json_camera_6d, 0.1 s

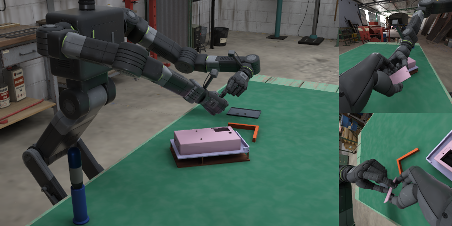R 207 -60 1685, 19 -20 96, 75 66 -1, 16, tips 15 25 124, 15 68 126, 6 45 63, -10 43 56, -22 41 51. L 217 -72 1689, -66 75 3, 3 -2 100, 19, tips 15 -23 124, 14 -69 125, 6 -45 62, -10 -43 56, -22 -42 51. Base. Camera 719, -1 -93 -37
{"right": {"position": [0.207, -0.060, 1.685], "rotation": [0.636, -0.720, -0.278, 0.747, 0.665, -0.013], "gripper": 0.016, "thumb": [0.015, 0.025, 0.124], "index": [0.015, 0.068, 0.126], "middle": [0.006, 0.045, 0.063], "ring": [-0.010, 0.043, 0.056], "little": [-0.022, 0.041, 0.051]}, "left": {"position": [0.217, -0.072, 1.689], "rotation": [-0.750, -0.661, 0.006, 0.027, -0.022, 0.999], "gripper": 0.019, "thumb": [0.015, -0.023, 0.124], "index": [0.014, -0.069, 0.125], "middle": [0.006, -0.045, 0.062], "ring": [-0.010, -0.043, 0.056], "little": [-0.022, -0.042, 0.051]}, "base": [0.000, 0.000, 0.000]}

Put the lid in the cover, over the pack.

{"right": {"position": [0.207, -0.061, 1.685], "rotation": [0.636, -0.720, -0.279, 0.747, 0.665, -0.013], "gripper": 0.017, "thumb": [0.015, 0.024, 0.124], "index": [0.015, 0.070, 0.125], "middle": [0.006, 0.045, 0.063], "ring": [-0.010, 0.043, 0.056], "little": [-0.021, 0.041, 0.051]}, "left": {"position": [0.217, -0.072, 1.689], "rotation": [-0.750, -0.661, 0.006, 0.027, -0.022, 0.999], "gripper": 0.004, "thumb": [0.017, -0.032, 0.123], "index": [0.016, -0.060, 0.123], "middle": [0.006, -0.045, 0.062], "ring": [-0.010, -0.042, 0.057], "little": [-0.021, -0.041, 0.052]}, "base": [0.000, 0.000, 0.000]}
